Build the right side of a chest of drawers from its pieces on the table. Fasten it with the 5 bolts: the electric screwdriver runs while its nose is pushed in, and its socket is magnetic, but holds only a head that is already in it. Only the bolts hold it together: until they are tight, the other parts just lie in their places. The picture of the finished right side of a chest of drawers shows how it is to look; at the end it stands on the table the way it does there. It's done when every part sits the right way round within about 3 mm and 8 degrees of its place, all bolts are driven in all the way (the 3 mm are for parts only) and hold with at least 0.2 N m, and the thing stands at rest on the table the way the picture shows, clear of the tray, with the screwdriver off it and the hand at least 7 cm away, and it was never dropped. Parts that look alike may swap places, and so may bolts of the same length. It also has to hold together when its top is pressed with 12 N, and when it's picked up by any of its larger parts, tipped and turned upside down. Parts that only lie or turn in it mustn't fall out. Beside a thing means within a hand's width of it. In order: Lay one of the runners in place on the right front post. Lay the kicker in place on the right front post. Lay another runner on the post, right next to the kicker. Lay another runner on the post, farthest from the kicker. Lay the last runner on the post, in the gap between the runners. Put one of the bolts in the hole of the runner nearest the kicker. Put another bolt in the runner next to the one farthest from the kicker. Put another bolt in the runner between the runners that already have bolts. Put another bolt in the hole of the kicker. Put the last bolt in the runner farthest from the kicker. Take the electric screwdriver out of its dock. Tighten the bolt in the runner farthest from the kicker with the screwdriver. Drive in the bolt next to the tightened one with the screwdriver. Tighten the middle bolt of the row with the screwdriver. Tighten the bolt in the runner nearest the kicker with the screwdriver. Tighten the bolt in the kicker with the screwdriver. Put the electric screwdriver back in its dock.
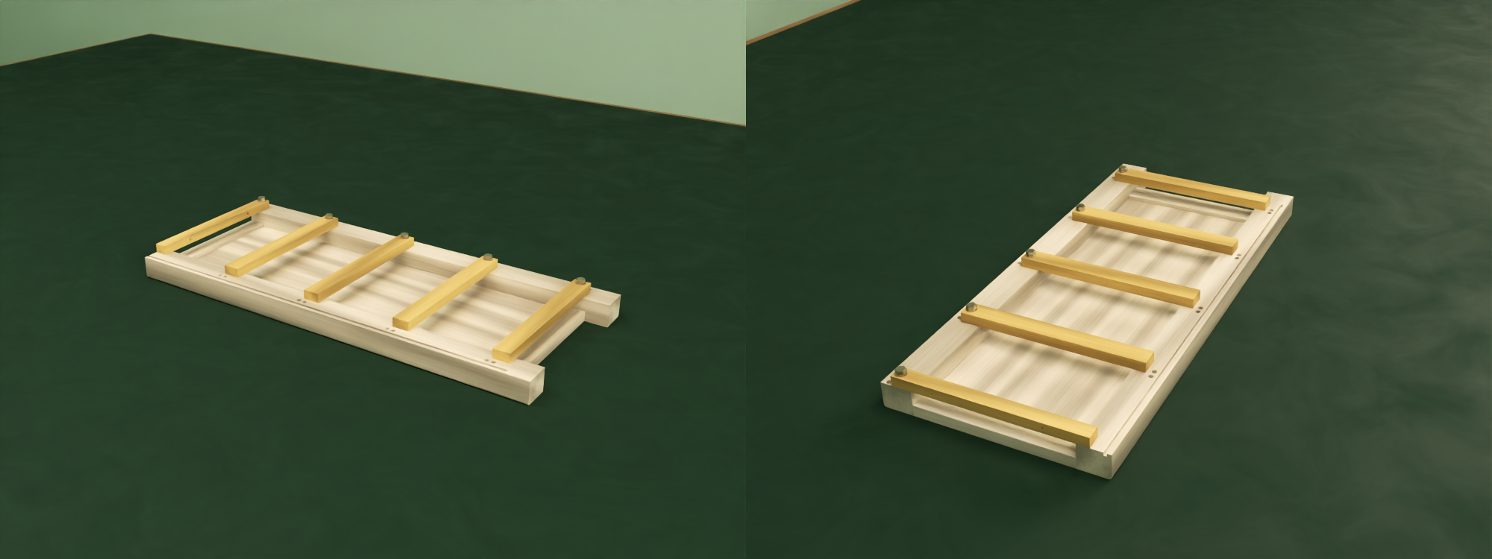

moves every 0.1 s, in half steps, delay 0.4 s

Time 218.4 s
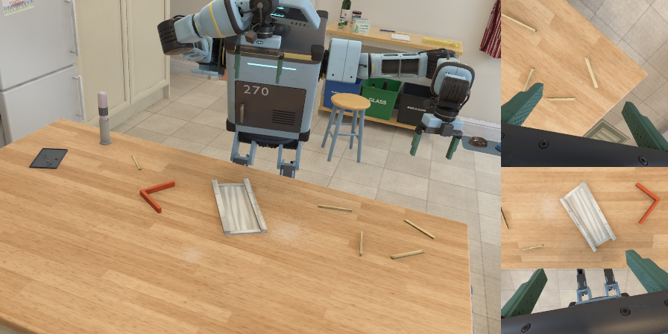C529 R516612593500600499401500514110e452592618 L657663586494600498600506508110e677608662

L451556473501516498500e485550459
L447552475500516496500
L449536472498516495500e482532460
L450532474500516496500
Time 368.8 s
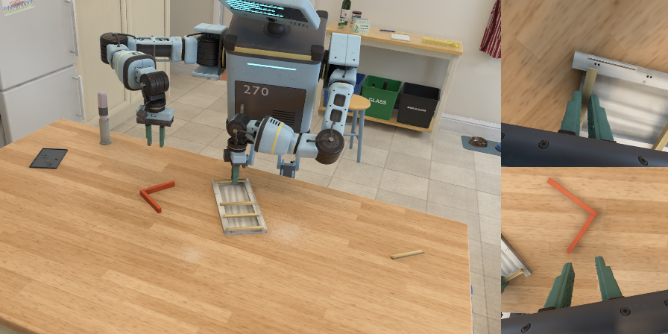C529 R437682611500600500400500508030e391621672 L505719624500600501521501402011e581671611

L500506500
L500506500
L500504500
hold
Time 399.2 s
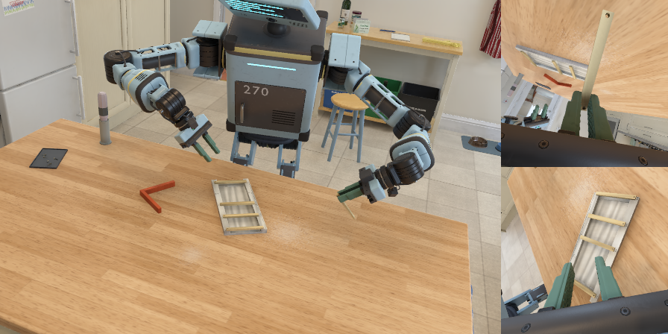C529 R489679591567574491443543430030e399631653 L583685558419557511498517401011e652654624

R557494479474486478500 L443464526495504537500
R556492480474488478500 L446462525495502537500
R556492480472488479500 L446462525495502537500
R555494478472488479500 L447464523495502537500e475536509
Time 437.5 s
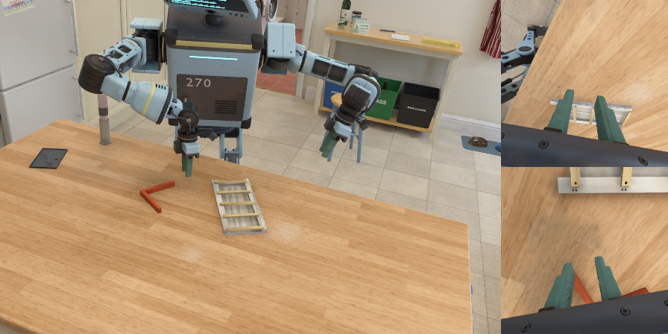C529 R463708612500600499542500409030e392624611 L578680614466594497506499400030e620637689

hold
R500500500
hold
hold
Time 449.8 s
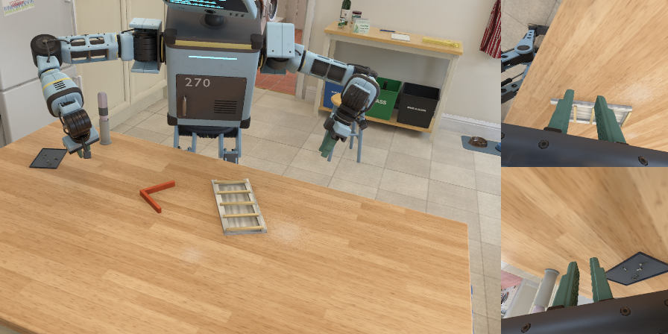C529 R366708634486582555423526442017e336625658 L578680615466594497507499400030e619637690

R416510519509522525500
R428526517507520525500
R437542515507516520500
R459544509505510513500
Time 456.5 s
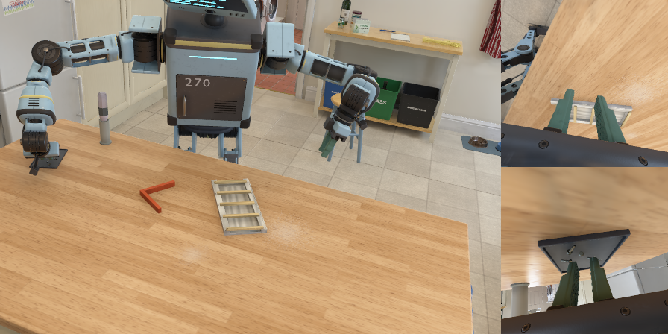C529 R331720642481567572403500475017e336631659 L578680615466594497507499400030e619637690

R500508500
R500506500
R500500500
hold
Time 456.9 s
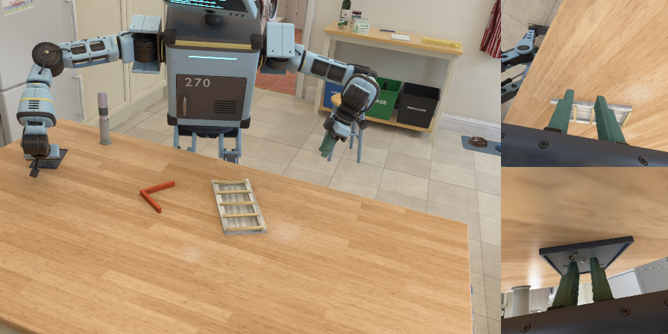C529 R331722642482567572403500476017e337631658 L578680615466594497507499400030e619637690

hold
hold
hold
hold
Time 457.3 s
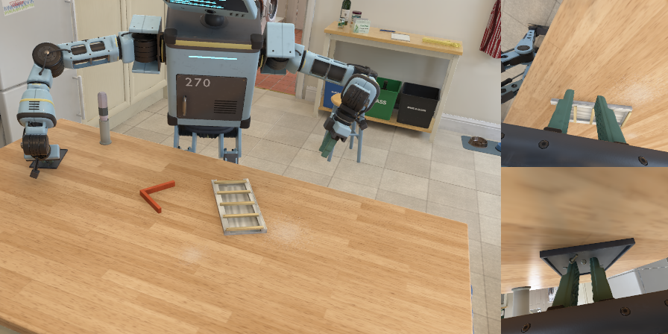C529 R331722642482567572403500476017e337632657 L578680615466594497507499400030e619637690

hold
hold
hold
R500500500500500500483
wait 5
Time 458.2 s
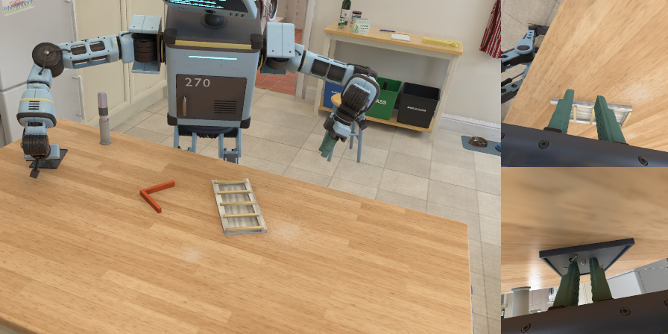C529 R331722642482567572403500476006e337632658 L578680615466594497507499400030e619637690

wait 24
R500496500
R505478498498500499500
R517462492496500498500
R543456481492498494500
R569458471487498490500
R586470463483498488500
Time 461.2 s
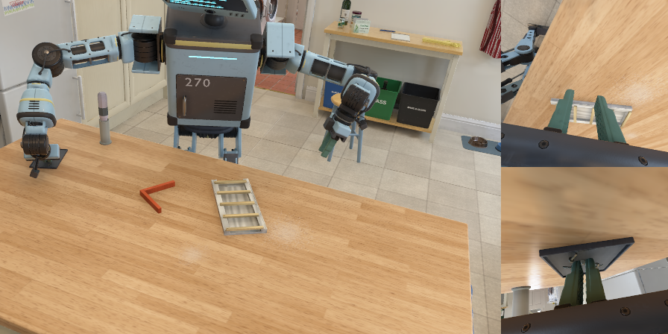C529 R331721642482567572403500475006e337631658 L578680615466594497507499400030e619637690

R596484458481498488500
R601494456479496487500
R600498458479496487500e512494472
R602500459479496487500
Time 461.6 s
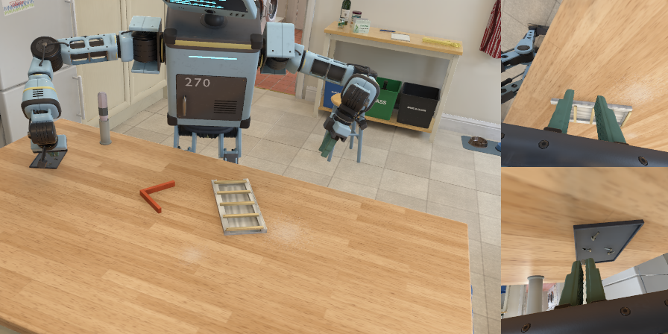C529 R342712637484574566403502474006e335628662 L578680615466594497507499400030e619637690

R603500457479496487500
R602500459479496487500
R601498456477496488500e522498459
R600498454477496488500
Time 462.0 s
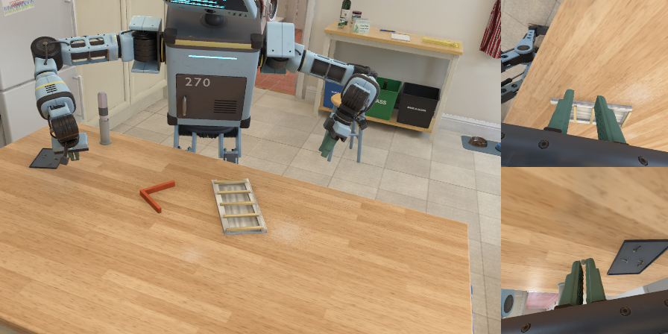C529 R364710627490584553405507470006e336627658 L578679615466594497507499400030e619637690

R600498454479496487500
R601498456479496489500
R600500458479496489500e536500450
R601500456477494488500
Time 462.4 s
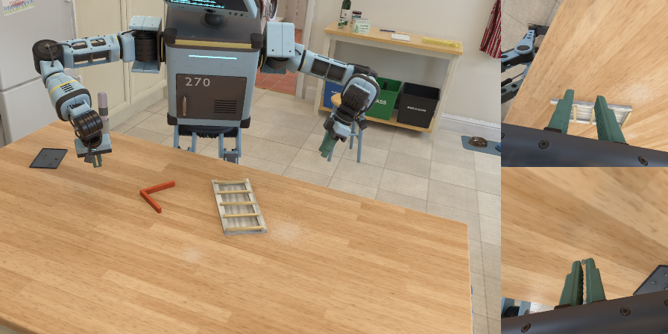C529 R387710618496592538407510465006e341627649 L578680615466594497507499400030e619637690

R602498454476494490500
R601496456478496491500
R601496456478496491500e553504453
R601496456476494490500
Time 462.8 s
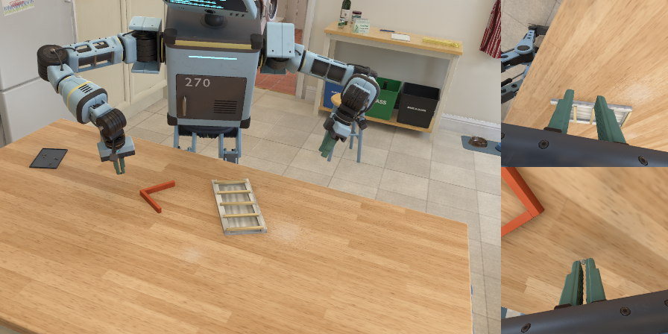C529 R410710608503597523409512460006e348628639 L578680615466594497507499400030e619637689

R599496457476494490500
R599498457478496491500e561506459
R598496455478496491500
R600494454475494492500
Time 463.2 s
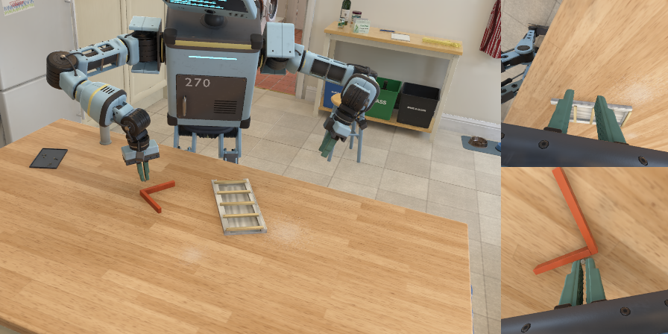C529 R432709599510599506412511455006e360629627 L578680615466594497507499400030e619637690

R601494456475494492500
R602494454475496492500e575506471
R599494455477496492500
R599496455477494492500
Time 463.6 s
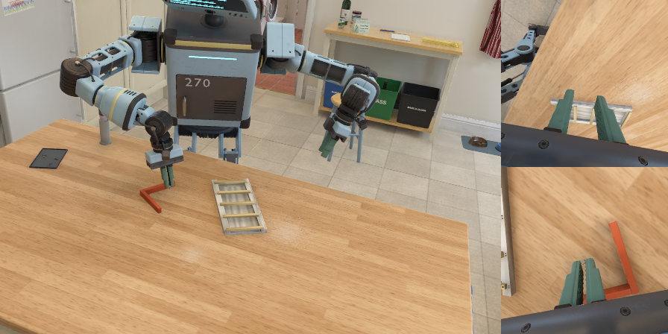C529 R454708589517598490414509449006e374631618 L578680615466594497507499400030e619637689

R597502456477494492500
R584510460479496493500e574518490
R571518467481498494500
R549526477486498496500
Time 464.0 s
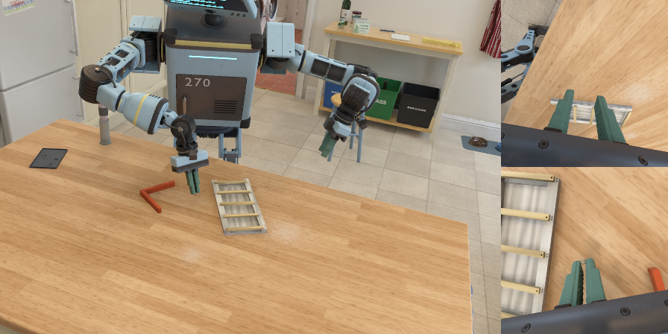C529 R477707579523594473417505445006e391633612 L578680615466594497507499400030e619637690

R528528486492498499500
R510524491496500500500
R503520497
R501514498498500499500
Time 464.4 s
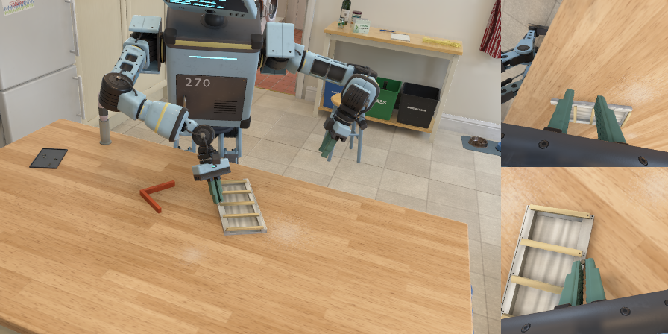C529 R495710572529588461419501442006e407637610 L578680615466594497507499400030e619637689

R501510498
hold
hold
hold
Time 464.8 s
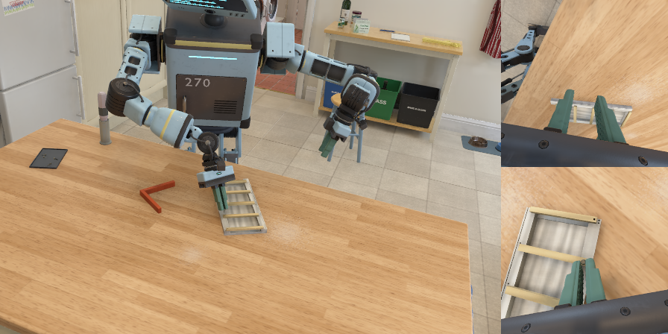C529 R498714570529586459419499441006e412641610 L578680615466594497507499400030e619637690

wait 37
R500502500
R500506500
R500508500
R500506500
R500506500
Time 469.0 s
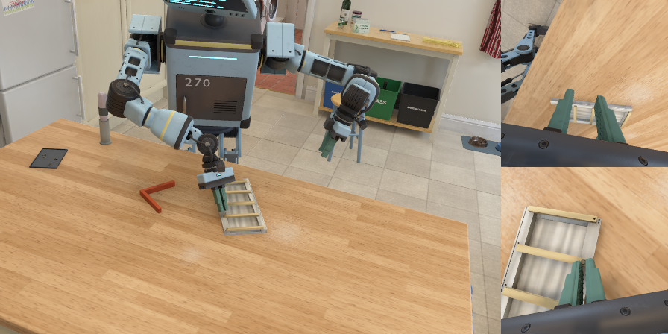C529 R498715570529586458419499441006e412642610 L578680615466594497507499400030e619637690

R500506500
R500504500
R500504500
R500506500
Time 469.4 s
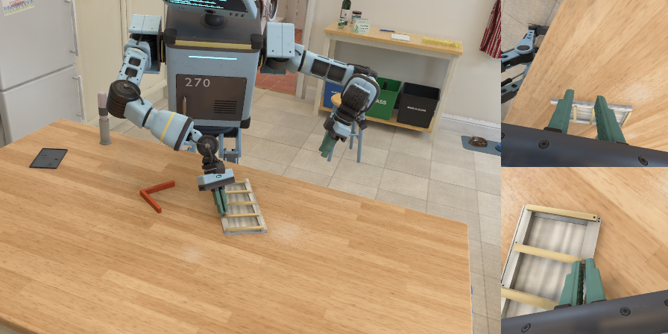C529 R498717570529586458419499441006e412643611 L578680615466594497507499400030e619637690

hold
R500504500
hold
hold
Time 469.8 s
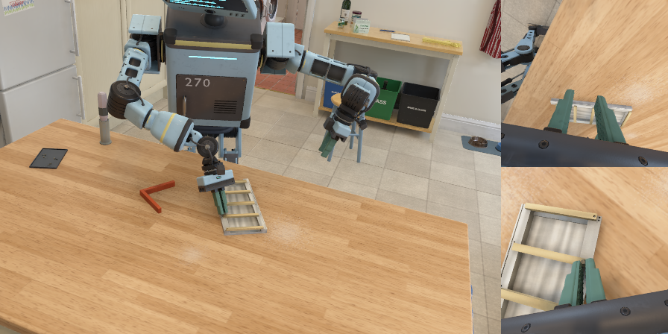C529 R498718570529586458419499441006e412644611 L578680615466594497507499400030e619637690

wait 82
R502500501
hold
hold
hold
hold
hold
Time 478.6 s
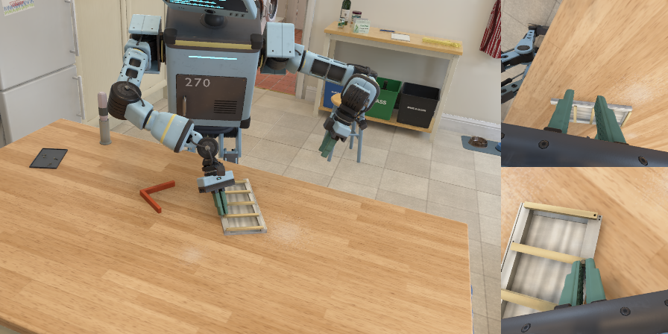C529 R498719570529586458419499441006e413644611 L578680615466594497507499400030e619637690

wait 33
R500500500500500500514
R500500500500500500512
hold
hold
hold
hold
hold
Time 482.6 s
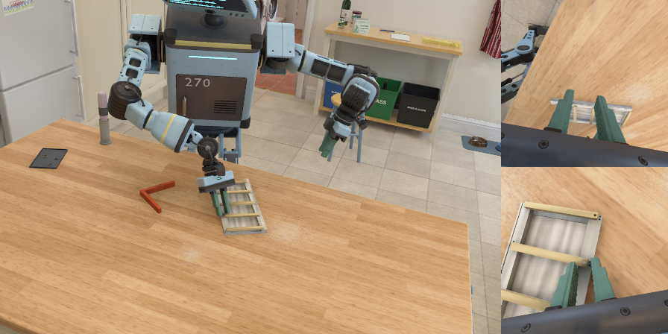C529 R498719570529586458419499441018e413644611 L578680615466594497507499400030e619637690

hold
hold
hold
hold
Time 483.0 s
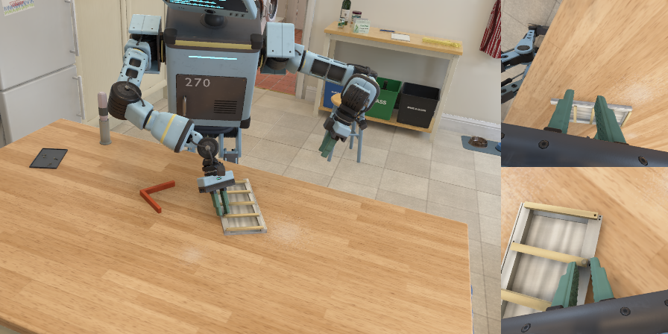C529 R498719570529586458419499441018e413644611 L578680615466594497507499400030e619637690

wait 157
R498494499
R495478502e493480495
R483462508501500503500
R458452517501496507500
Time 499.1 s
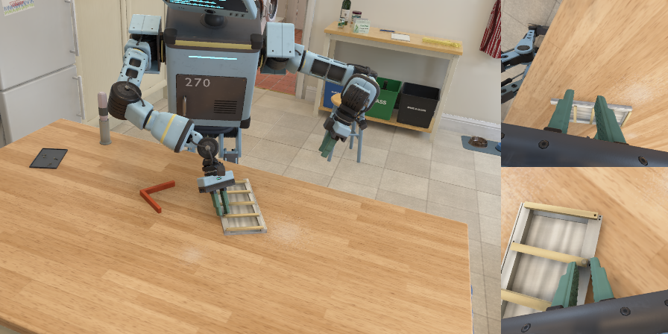C529 R498719570529586458419499441018e413644611 L578680615466594497507499400030e619637690

R433454526502494512500
R415462531503494512500e428456502
R404474535503492514503
R399482538502492516500
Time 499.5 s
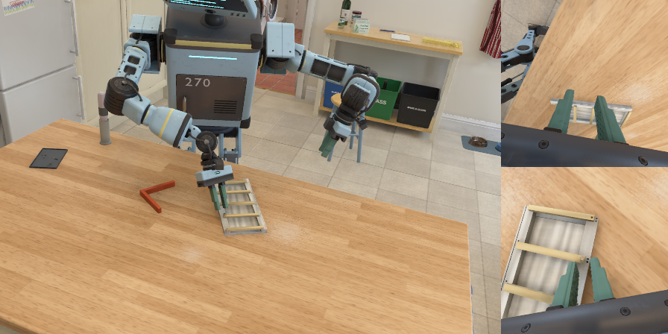C529 R496713572528587459419498441018e410640610 L578680615466594497507499400030e619637690

R397486539504492515496e420468518
R397488539504492515500
R398488539504492515500
R397488539504492517500
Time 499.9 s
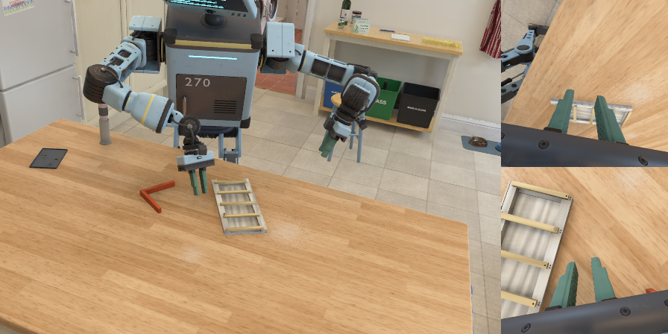C529 R476705579522589461423491437021e395632611 L578680615466594497507499400030e619637690

R397490539504492517500e428472541
R398490539506492516500
R398490539506492516500
R398492541506492518500
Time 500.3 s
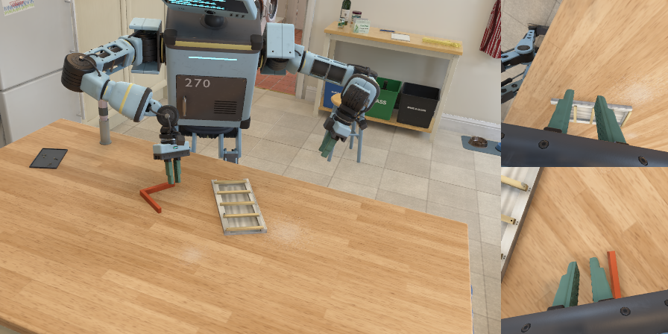C529 R454702587514592464428485432016e377626616 L578680615466594497507499400030e619637689

R397490543506490518500e434482563
R400492542506490518500
R397494543507490518500
R399494544508490517500
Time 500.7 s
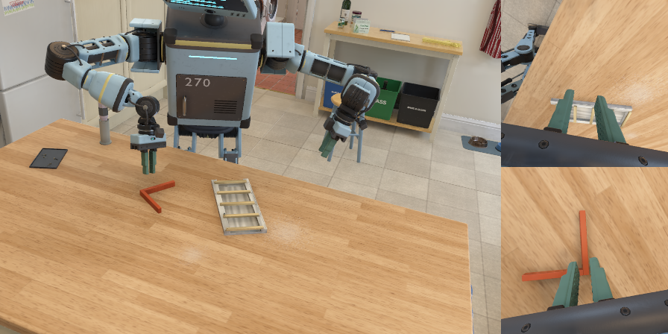C529 R431700595505595468435479427016e360621626 L578680615466594497507499400030e619637690

R403494544508490517500
R402496545509490519500
R400498546508490521500
R400498546508488521500
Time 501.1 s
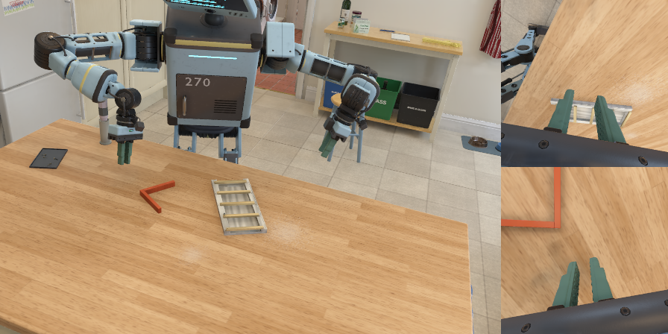C529 R409698605495596472444474421016e345619642 L578680615466594497507499400030e619637690

R400500546511488520500
R403502550511488520500
R403504550510488522500
R403506550512488523500
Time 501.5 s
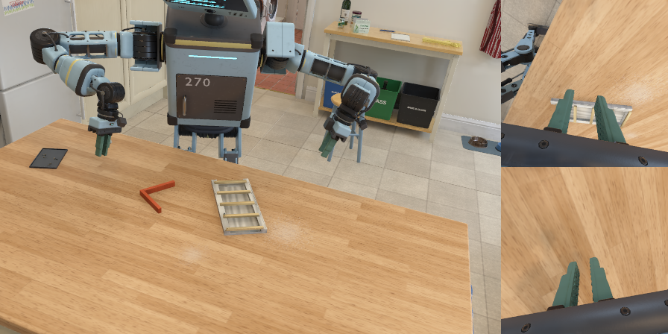C529 R387697615483596477454472415016e334621663 L578680615466594497507499400030e619637690

R402510552516486524500e501518585
R406512553516484524500
R407514556518484525500
R411516556519486526500e508496558
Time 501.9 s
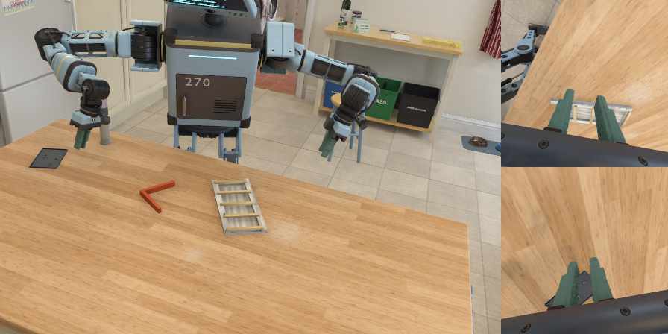C529 R365697626471594483467473409016e330626686 L578680615466594497507499400030e619637690

R416522555519486526500 Le500498500
R422530556521484526500e506490531
R432540553520486524500 Le499494502
R441556547519488521500
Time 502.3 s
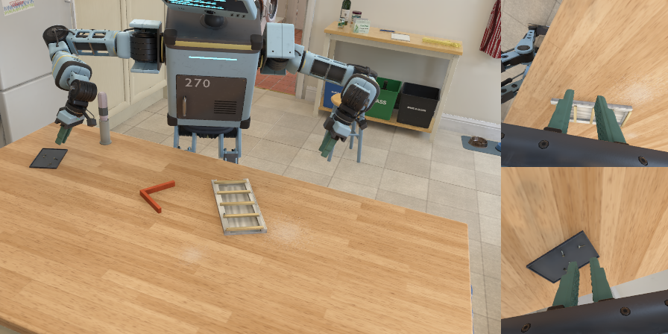C529 R344700638456589491482481403016e330628704 L578680615466594497507499400030e619637690

R456558531513490516500e490474448
R476556520509496508500
R494538508e494496454
R499518502500500500500
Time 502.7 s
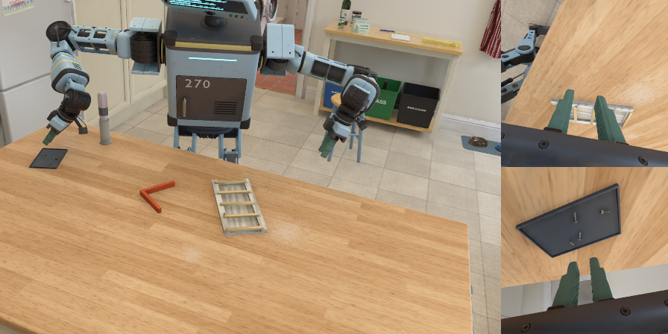C529 R328708649440580498495494400016e332625710 L578679615466594496507499400030e619638689

hold
hold
hold
R500500500
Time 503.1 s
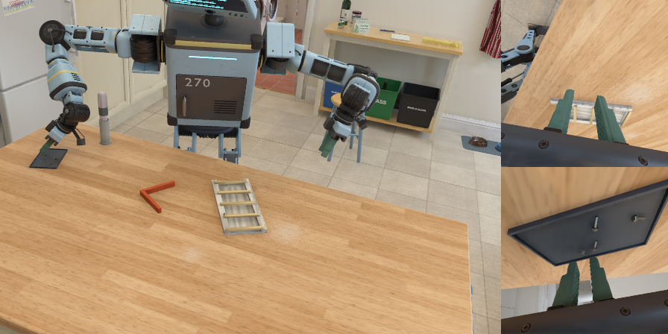C529 R323718653436577501499500400016e330622700 L578679614466594496507499400030e619637689

hold
hold
hold
hold
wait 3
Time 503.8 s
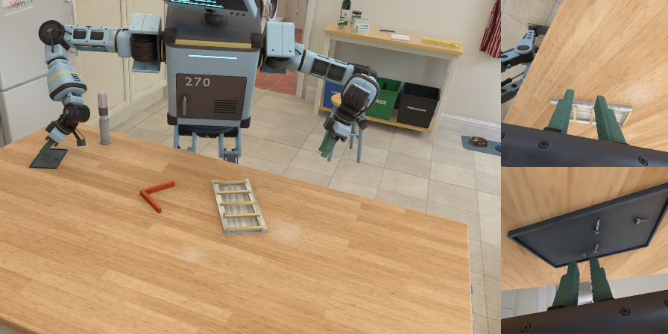C529 R323719653436577501499500400016e330622699 L578680615466594497507499400030e619637690

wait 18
R500500500500500500495
R500502500
R500506500
R500510500e498496484
R500510500
R500510500
R500510500
R500508500
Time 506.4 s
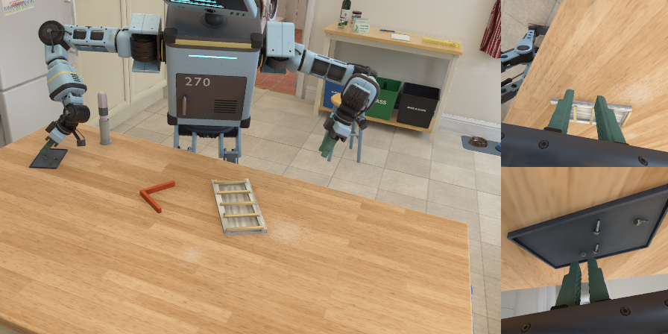C529 R323720653436577501499500400011e329622697 L578680615466594497507499400030e619636690

R500506500
hold
R500500500
hold
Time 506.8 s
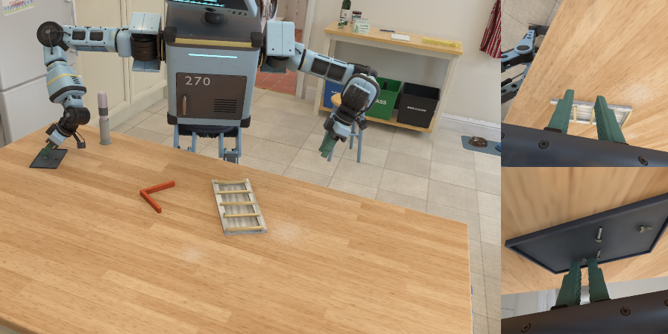C529 R323722653436577501499500400011e329622695 L578680615466594497507499400030e619636690

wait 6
R500500500500500500489
hold
hold
hold
hold
hold
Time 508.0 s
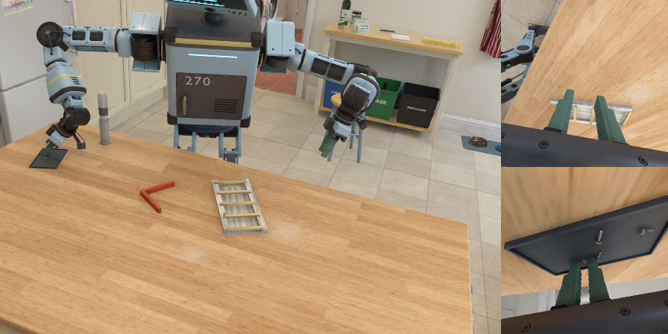C529 R323722653436577501499500400011e329622695 L578680615466594497507499400030e619636690

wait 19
R500498500
R504482500
R514464497500500496500e501482522
R540454487500500489500
R570456478501500483500
R591470471500500478500
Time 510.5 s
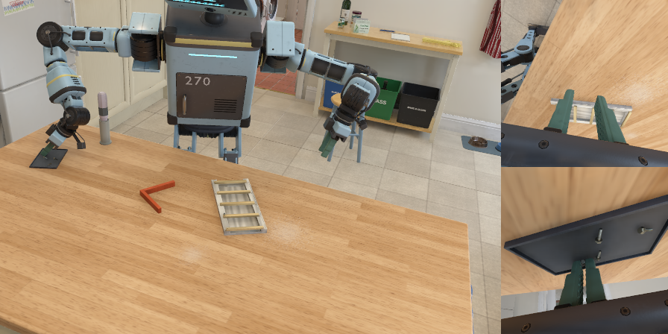C529 R323721653436577501499500400006e329622696 L578680615466594497507499400030e619636690

R600486469501500477500
R607496467502500475500
R607500467502500475500e500522444
R609502468501500472500
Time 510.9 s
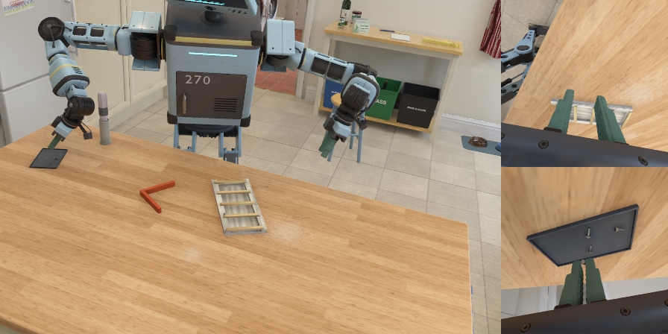C529 R334712650444583500499500400006e329619699 L578680615466594497507499400030e619636690

R609500468501500472500
R610498466500500474500
R610500466501500472500
R609498468501500472500
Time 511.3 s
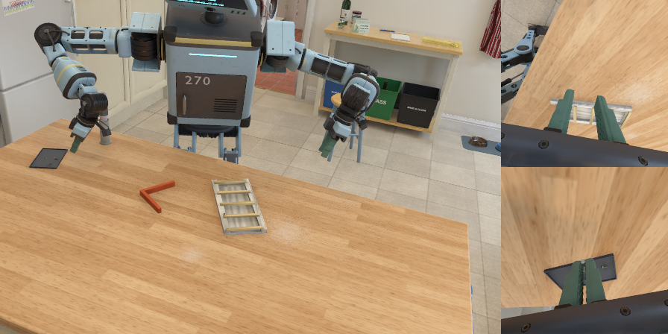C529 R358711643460592501500501400006e329623688 L578680615466594497507499400030e619636690

R609498468501500472500e524510423
R607498467502500475500
R608494466502502475500
R610496466501502472500
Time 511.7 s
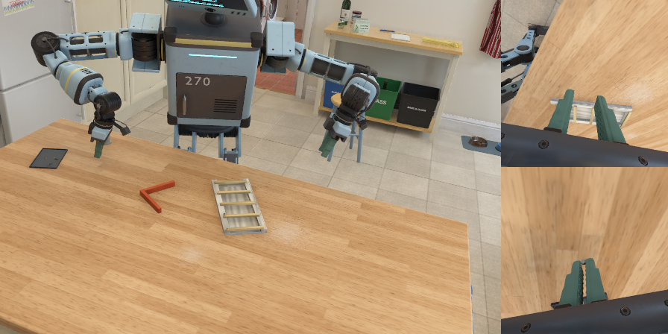C529 R382711636480598502500502400006e332627672 L578680614466594497507499400030e619636690

R608498466501500472500
R608496466500500474500
R610496466500500474500e545512441
R608496466499500471500
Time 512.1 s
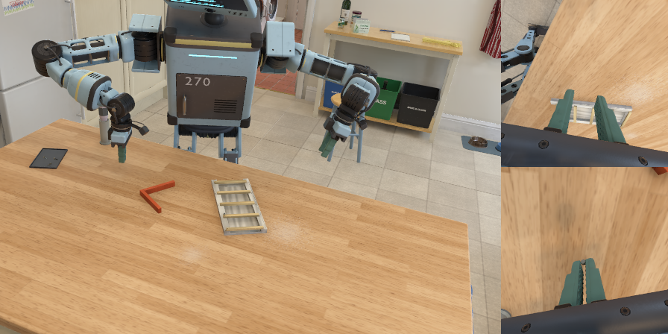C529 R406710629499600504500504400006e338629655 L578680615466594497507499400030e619636690

R608496466499500471500
R607496467500500474500
R605492467500500474500e552520455
R605494467501500472500
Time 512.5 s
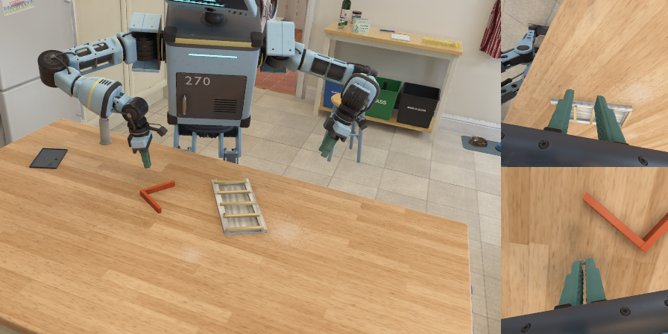C529 R431709621519598504501504400006e348633640 L578679615466594497507499400030e619636690

R606494465501500472500
R606496465500500474500
R604498466498502473500e561528469
R596506469499502476500
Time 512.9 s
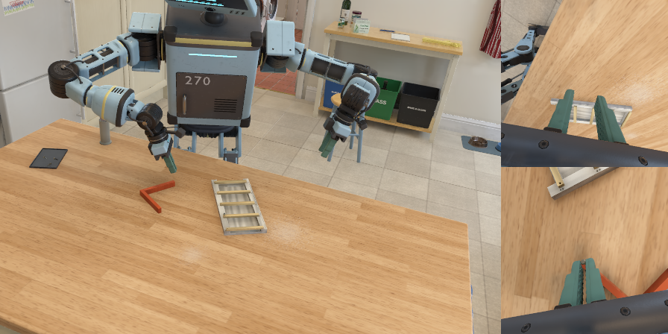C529 R458708613541591506502505400006e363639628 L578680615466594497507499400030e619636690

R581516474500500480500
R559524479498500484500
R534530486498500490500
R516528494498500495500
